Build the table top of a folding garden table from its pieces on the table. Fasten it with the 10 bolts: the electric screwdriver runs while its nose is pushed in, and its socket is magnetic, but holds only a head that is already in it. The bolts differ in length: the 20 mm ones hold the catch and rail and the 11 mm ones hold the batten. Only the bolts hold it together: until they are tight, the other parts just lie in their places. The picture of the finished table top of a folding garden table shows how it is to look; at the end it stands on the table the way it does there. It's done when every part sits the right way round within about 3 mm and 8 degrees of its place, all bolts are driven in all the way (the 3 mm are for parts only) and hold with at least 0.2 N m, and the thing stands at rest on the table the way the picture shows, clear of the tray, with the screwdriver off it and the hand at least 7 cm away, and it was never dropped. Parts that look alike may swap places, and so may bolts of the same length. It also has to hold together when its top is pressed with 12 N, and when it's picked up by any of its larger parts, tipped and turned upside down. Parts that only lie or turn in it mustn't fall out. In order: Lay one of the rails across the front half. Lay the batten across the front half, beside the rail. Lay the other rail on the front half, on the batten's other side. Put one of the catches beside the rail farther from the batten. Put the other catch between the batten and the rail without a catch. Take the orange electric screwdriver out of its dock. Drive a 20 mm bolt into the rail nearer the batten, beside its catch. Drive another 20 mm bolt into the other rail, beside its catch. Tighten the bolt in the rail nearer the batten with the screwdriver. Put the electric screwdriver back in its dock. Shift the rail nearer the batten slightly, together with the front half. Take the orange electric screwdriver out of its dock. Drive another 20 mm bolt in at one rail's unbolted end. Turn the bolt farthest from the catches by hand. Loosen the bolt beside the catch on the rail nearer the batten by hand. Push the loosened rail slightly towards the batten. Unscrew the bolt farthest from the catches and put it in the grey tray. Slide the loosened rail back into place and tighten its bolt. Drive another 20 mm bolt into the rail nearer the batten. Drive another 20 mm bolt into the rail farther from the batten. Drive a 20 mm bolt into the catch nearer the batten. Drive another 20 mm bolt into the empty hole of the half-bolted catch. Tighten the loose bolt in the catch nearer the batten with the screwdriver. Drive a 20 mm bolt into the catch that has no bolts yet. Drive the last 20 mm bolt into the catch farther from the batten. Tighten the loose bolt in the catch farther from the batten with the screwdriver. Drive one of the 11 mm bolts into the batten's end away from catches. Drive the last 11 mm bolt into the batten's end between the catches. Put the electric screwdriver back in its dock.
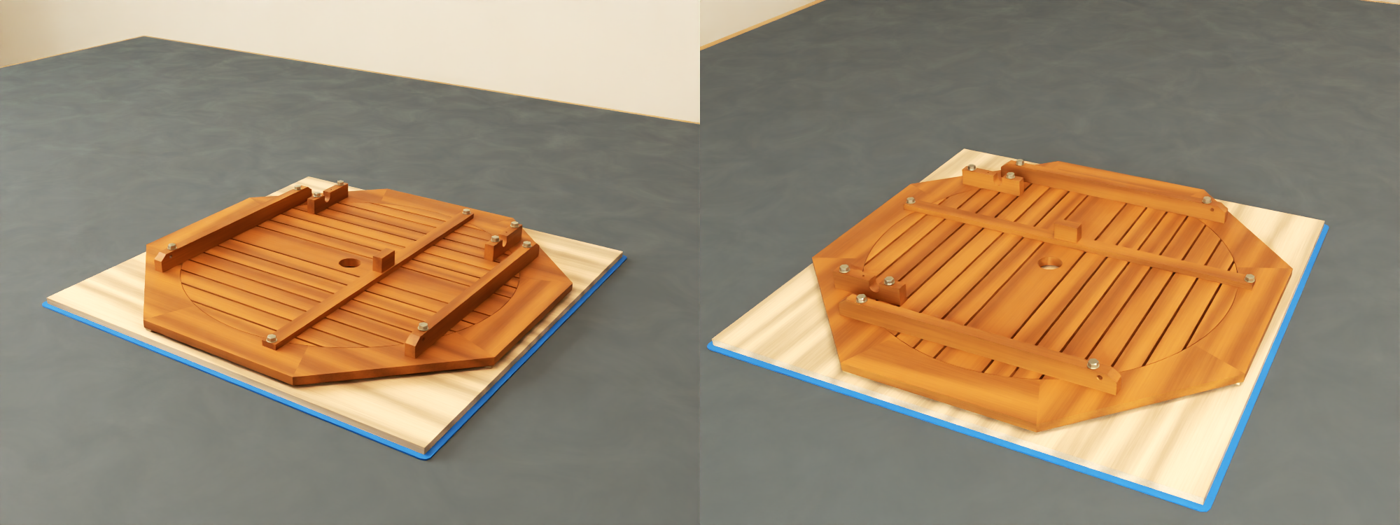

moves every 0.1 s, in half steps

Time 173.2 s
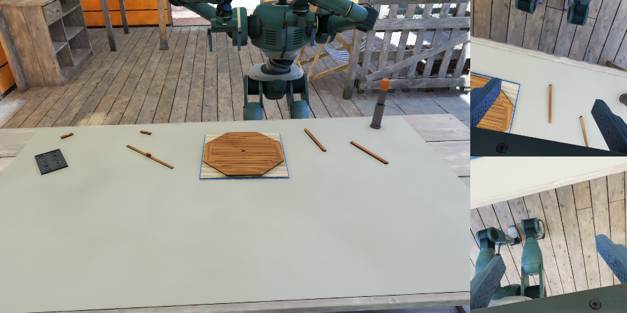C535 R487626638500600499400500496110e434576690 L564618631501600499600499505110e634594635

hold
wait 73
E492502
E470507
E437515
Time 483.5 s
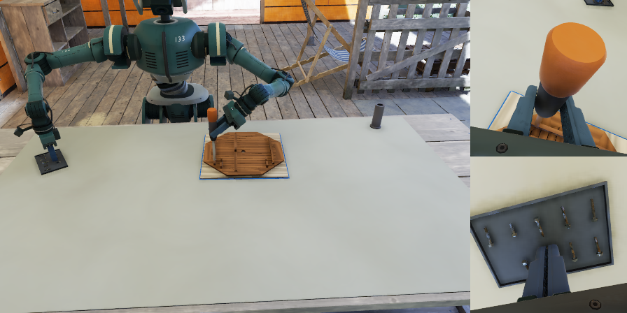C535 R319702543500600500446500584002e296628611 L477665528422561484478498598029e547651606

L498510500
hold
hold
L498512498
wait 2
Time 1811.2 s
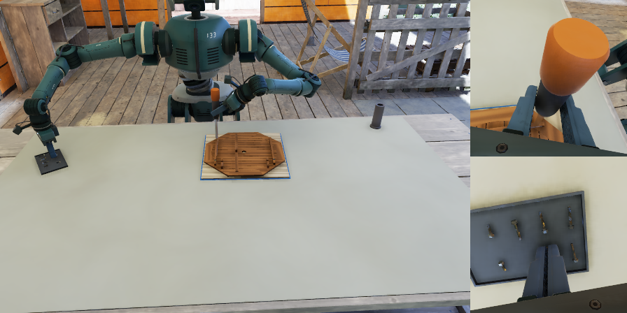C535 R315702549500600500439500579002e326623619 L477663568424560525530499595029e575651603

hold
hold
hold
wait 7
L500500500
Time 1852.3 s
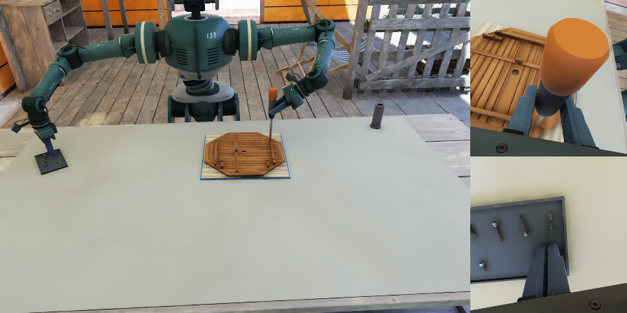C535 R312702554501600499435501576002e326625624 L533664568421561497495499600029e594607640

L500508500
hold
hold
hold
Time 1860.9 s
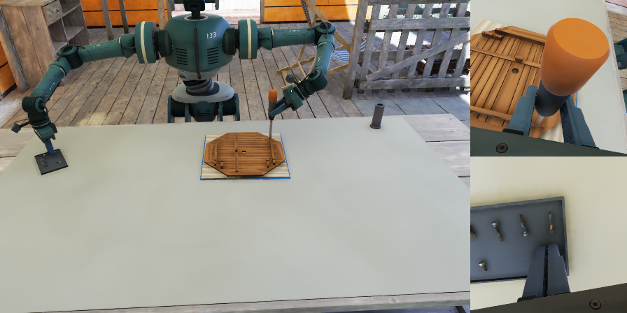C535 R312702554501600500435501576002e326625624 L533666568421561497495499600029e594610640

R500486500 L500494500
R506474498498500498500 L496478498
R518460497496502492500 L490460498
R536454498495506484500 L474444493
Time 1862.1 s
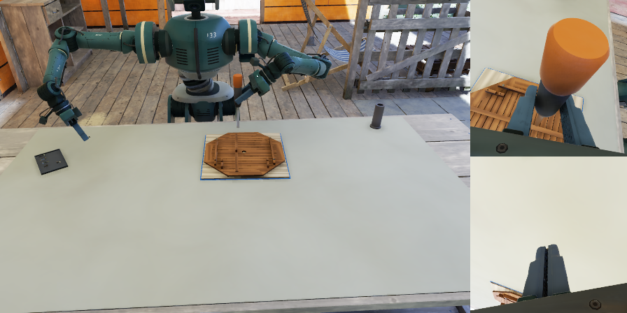C535 R356684551549586486460536584002e325608628 L497645556421561492488499599029e588638618

R602486495502514462500 L409484470500494500500
R602484495504512462500 L407484470
R602484495506512462500 L407484470500496500500
R602484495508512462500 L407484470500494502500
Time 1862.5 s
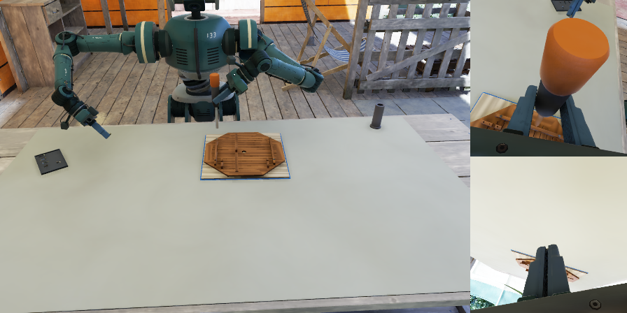C535 R378681550569570483480542589002e325612627 L477642550422562489485499599029e576644598

R602486495510510462500 L407486472500494502500
R602486495512510463500 L407488470500494500500
R600486497514510463500 L410486466500494500500
R602486495516510463500 L415484468500494502500
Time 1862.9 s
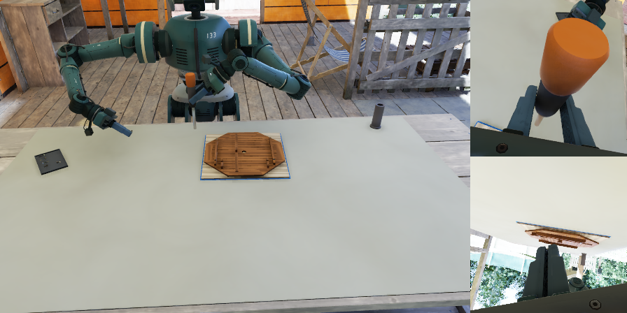C535 R401677549585550483498535593002e326625624 L456639543423562486481499598029e560644581

R604486495518508465500 L423484474
R602488493520506465500 L441488481500496500500
R600490493522506465500 L463492486
R600490493524504467500 L482498493
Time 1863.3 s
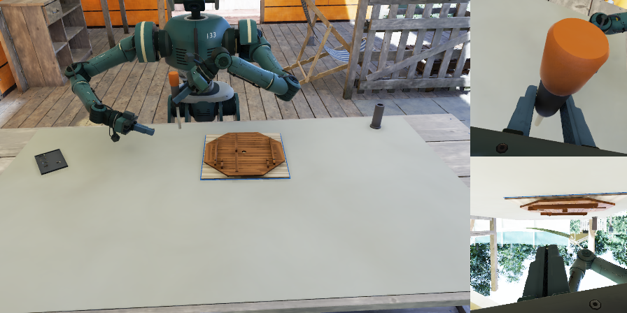C535 R424675547595528485510519598002e331642618 L445636539423562484479499598029e548642573

R598490495523504469500 L494498498
R590492496521502473500
R578498498517500479500
R560502497513500487500
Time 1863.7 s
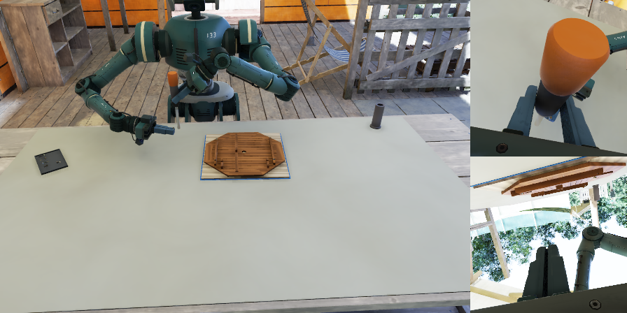C535 R443674547598512487512502599002e340657611 L444636539423562484479499598029e547641573

R544504496506502492500
R528502495
R516502497500500500500
R508502498
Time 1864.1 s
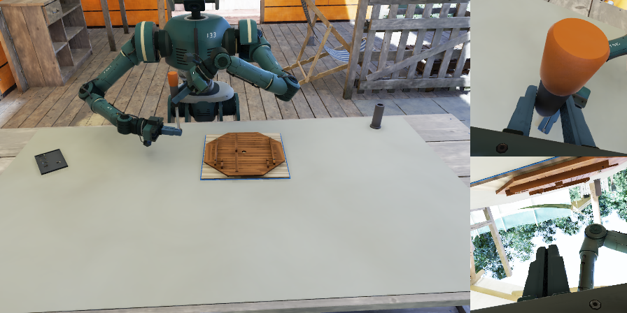C535 R448674546599511487513500599002e344661608 L444636539423562484479499598029e548642573

hold
hold
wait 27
R498500498500500500504
R498498492
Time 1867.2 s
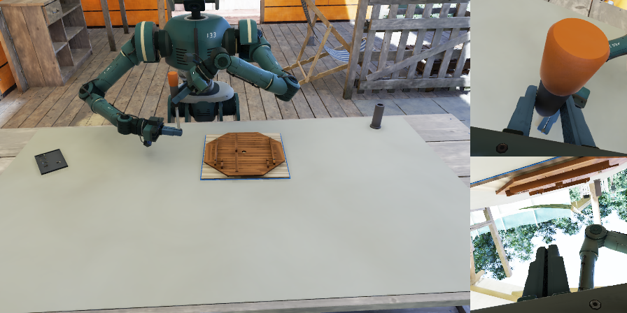C535 R448674545599511487513500599002e344661608 L444636539423562484479499598029e548642573

R497496486
R495496484
R495494484
R497494488
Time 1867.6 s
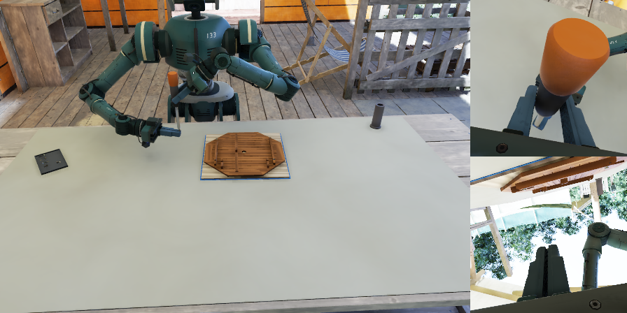C535 R448673542599511487513500599002e345661606 L444636539423562484479499598029e548642573

R498496494
R500496498
R500494500
R500494500
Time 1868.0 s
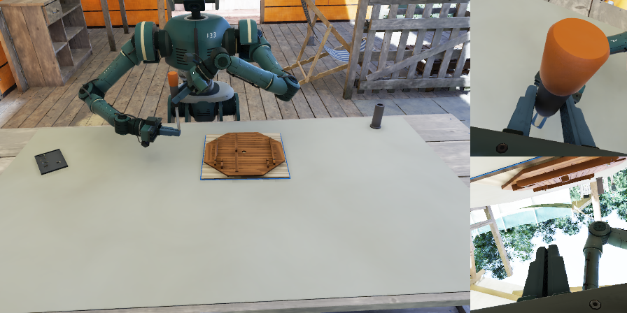C535 R447672541599511487513500599002e345660606 L444636539423562484479499598029e548642573

R500494500
R500492500
R500490502
R500490502
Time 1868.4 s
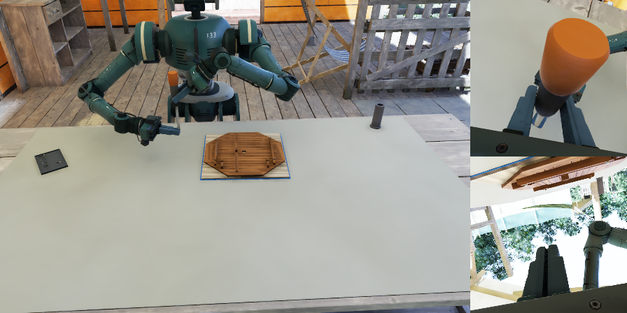C535 R447671541598511487513500599002e345659606 L444636539423562484479498598029e548641573

R500488500
hold
R502492500
R502492500
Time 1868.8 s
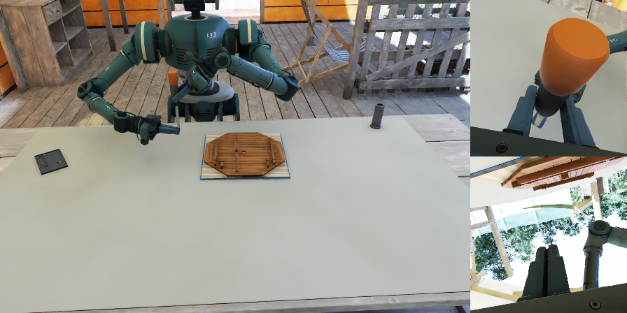C535 R447670541598511487513500599002e344659605 L445635539423561484479499598029e548641573

hold
R500492502
hold
R500494500
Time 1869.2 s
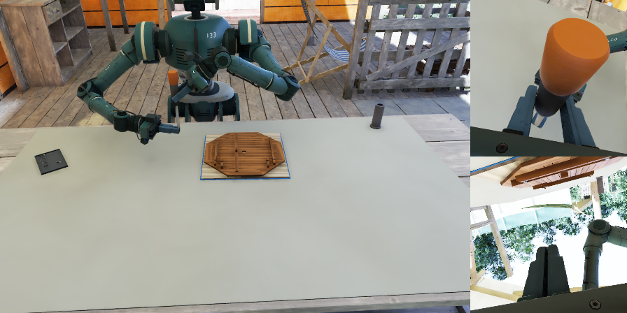C535 R447669541598511487513500599002e344659605 L445635539423561484479498598029e548641573

R502494500
hold
R500496500 L500506500
R500496500
R500498500
R500502500
